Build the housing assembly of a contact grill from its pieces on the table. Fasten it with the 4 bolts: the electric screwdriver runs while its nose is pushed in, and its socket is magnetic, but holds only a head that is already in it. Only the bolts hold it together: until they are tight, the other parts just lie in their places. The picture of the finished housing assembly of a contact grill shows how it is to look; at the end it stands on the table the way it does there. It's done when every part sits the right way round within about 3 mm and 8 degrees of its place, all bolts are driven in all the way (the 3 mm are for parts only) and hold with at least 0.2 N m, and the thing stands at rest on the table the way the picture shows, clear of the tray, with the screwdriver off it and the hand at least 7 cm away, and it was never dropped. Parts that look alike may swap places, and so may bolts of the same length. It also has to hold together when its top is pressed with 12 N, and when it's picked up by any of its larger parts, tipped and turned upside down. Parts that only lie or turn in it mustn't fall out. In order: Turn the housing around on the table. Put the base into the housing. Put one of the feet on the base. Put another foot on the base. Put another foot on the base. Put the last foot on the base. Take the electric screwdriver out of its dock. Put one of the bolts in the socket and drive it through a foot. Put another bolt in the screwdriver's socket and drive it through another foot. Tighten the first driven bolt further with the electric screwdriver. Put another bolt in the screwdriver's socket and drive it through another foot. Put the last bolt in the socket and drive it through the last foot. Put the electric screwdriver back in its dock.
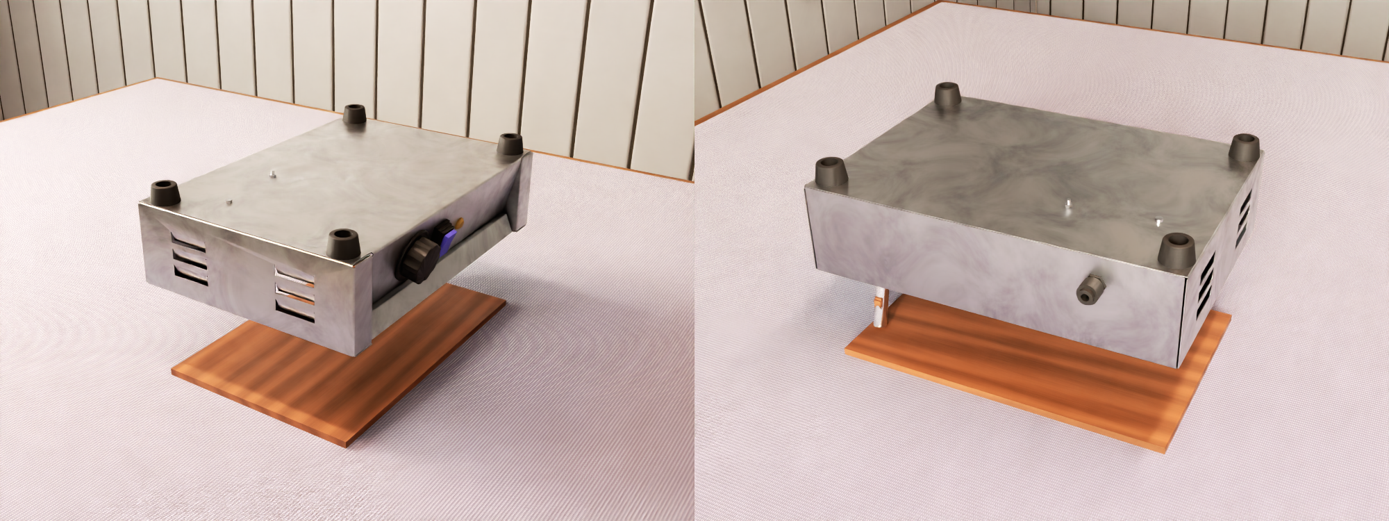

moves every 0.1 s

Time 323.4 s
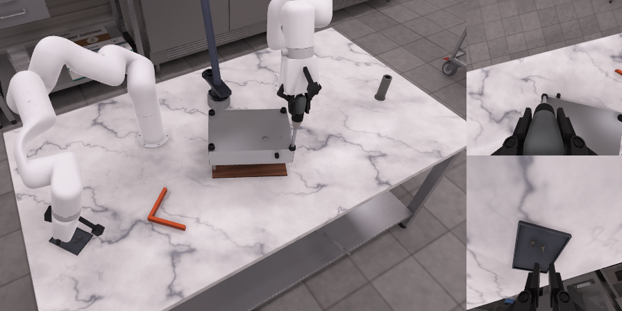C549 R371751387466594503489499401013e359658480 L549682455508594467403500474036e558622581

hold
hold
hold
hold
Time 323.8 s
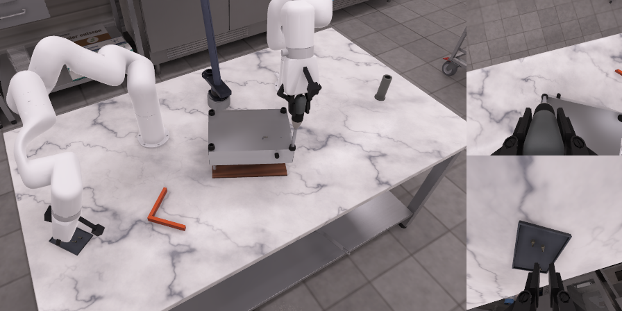C549 R371751387466594503489499401013e359658480 L549682455509594467404500474036e558622581

hold
hold
hold
hold
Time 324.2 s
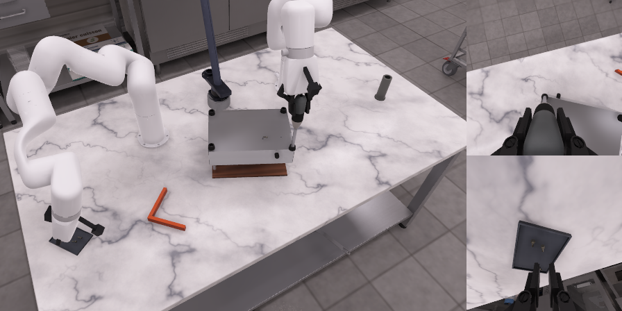C549 R371751387466594503489499401013e359658480 L549682455508594467403499474036e558622581

hold
hold
hold
L501506501
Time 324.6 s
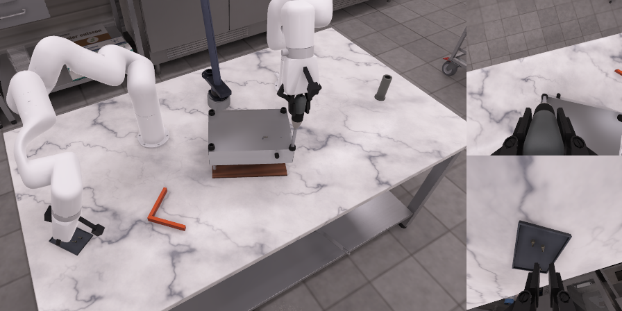C549 R371751387466594503489499401013e359658480 L549682455508594467403499474036e558622581

L501504500
L501502500
L502501499
L501501499
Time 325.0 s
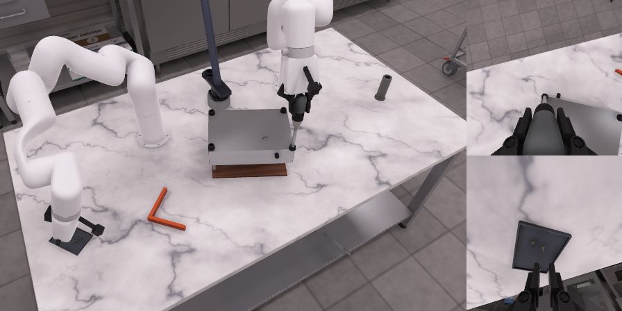C549 R371751387466594503489499401013e359658480 L549681454509595469403500474036e558622580

L501501499
L501499500
hold
L501498500
L501497500
L500495500
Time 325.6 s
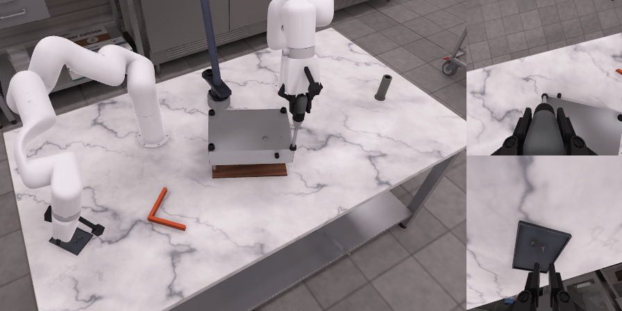C549 R371752387466594503489499401013e359658480 L550681454509595469404501474036e558622580

L499493500
L499492501
L499492501
L500493500
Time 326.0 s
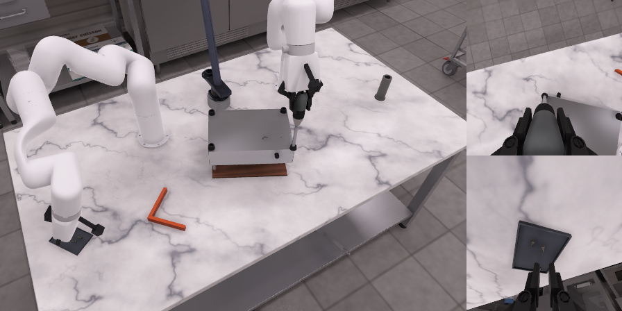C549 R371752387466594503489499401013e359658480 L549678455509595469404501474036e558622580

L500493500
L500495500
hold
hold
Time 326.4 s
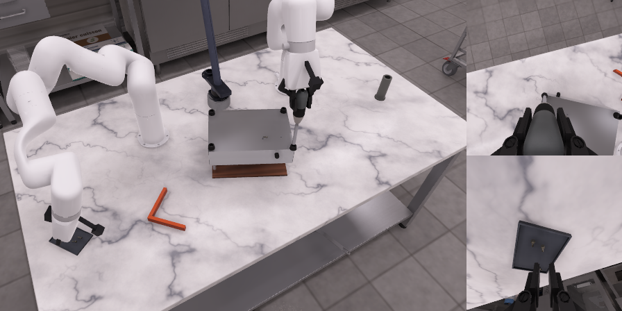C549 R371752387466594503489499401013e359658480 L549677454509595469404501474036e558622580

L500499500
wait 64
R502499501 L501498501
R506498503 L503496504
R512495506500500499500 L508492509
R519491509500500498500 L514488516
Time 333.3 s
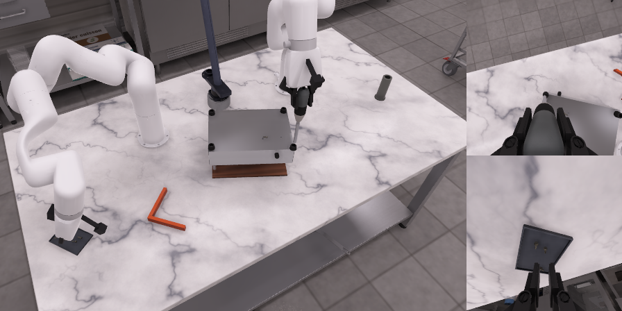C549 R373751388466594503489499401013e360657480 L551675456509595469404501474036e557622582

R527486513500500497500 L520485522
R534483516500500497500 L524483526
R538481519500501497500 L528483529e498502528
R540481521500501497500 L528484529
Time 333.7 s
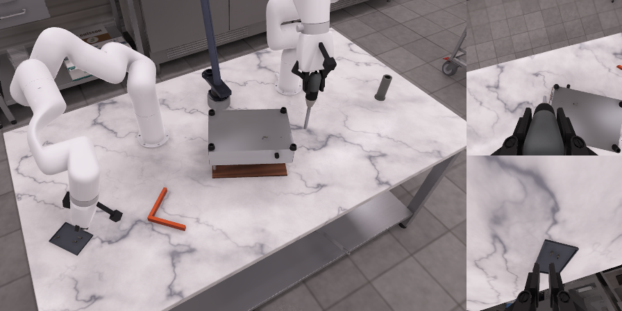C549 R387744395470595503488499401013e362652485 L561668467509594468404500474036e555623593

R540481522500501497500e503492511 L530486530
R541482522500500497500 L532484530
R542482522500500497500 L533483532
R542482520500501497500e504494503 L530484532
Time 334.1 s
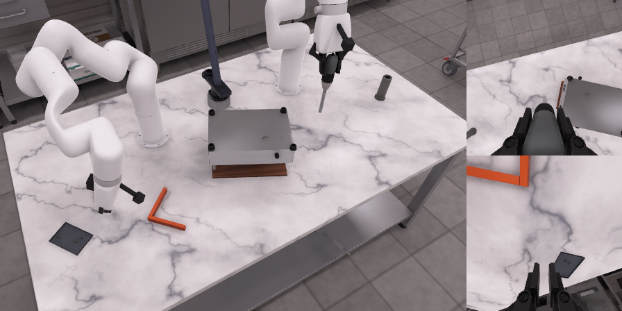C549 R405736405474597502488499401013e364648489 L574662481509595469403500474036e554625604

R543482520500501497500 L530485534
R543482519 L530487535
R543482519500500497500e505496495 L529492535
R543481520 L530493533
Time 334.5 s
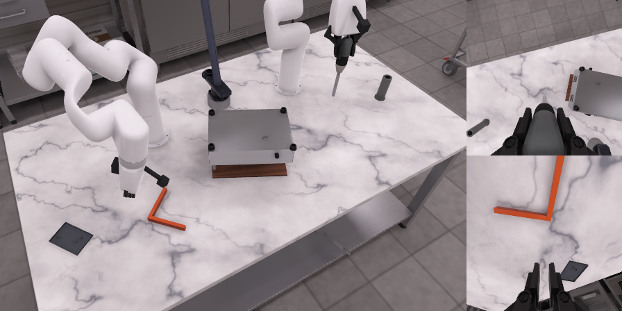C549 R423728414478597501487498401013e366646489 L586657496509595469403500474036e552628614

R542481520501501497500e506496493 L528497530
R544483520500500497500 L523502524
R542486520500500497500 L516504516
R543485522500500497500e510494489 L511504510
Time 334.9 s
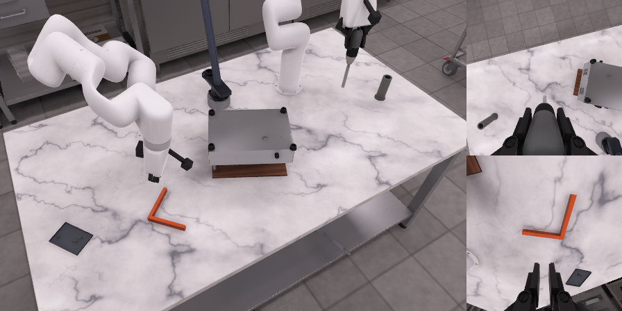C549 R442720423481598501487498401013e370643486 L596658506509595469403500474036e550631620

R540485522501501497500 L505502505
R541485524500501497500
R542485525500500497500e513493490
R543485524500500497500
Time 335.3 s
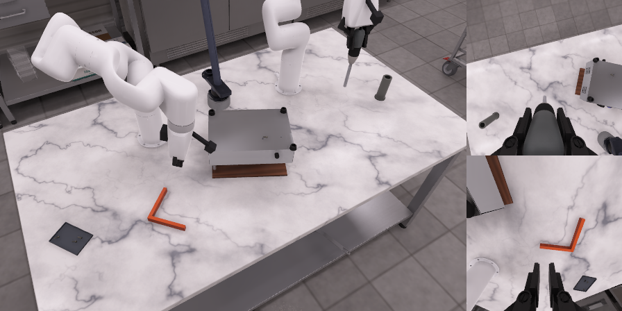C549 R459714433485599501486499401013e375640482 L598659508509595469404500474036e550631621

R543484523500501497500
R545484525500500497500e522489490
R543485523500500497500 L500499500
R546485521500500497500
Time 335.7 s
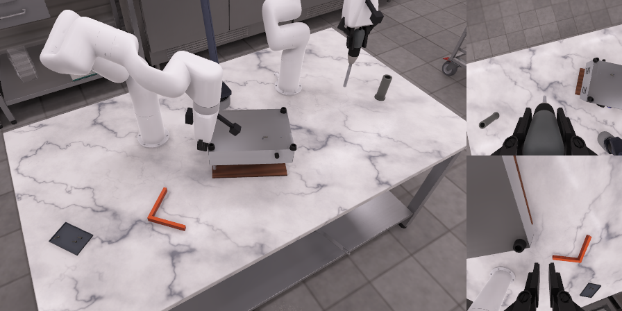C549 R478707444489599500486499401013e385635479 L598659508509595469403500474036e550631621

R545487518500501497500e530487496
R544489520500501497500
R542490521500501497500
R544490523500500496500e531489505
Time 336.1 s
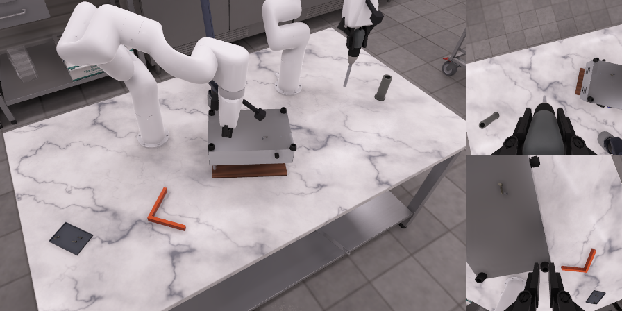C549 R497702454493600500485499401013e399629479 L598659508509595469404500474036e550631621

R543492522500500496500
R539496522500501497500
R534499520500501497500e525493510
R528501515499500497500
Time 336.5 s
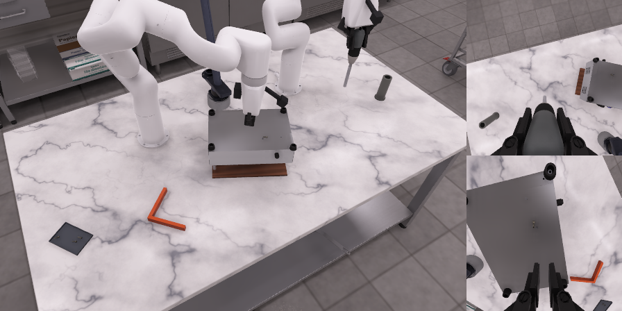C549 R514700464497600500484500401013e412625484 L598659508509595469404500474036e550631621

R521502509499500497500
R513503506
R507502501
hold
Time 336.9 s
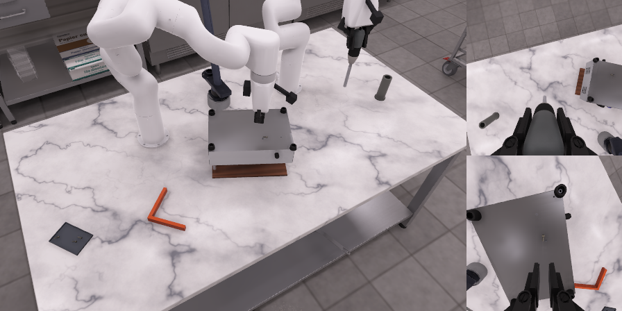C549 R521701467499600499484499401013e417624487 L598659508509595469403500474036e550631621

hold
hold
hold
hold
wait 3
